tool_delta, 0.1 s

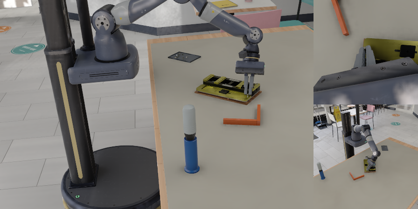R 309 723 1516, -16 87 -47, -95 -1 30, 6. Base. Camera 763, -4 44 90, 100 8 0

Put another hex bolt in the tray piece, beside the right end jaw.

R500501500500500500494 B500500500
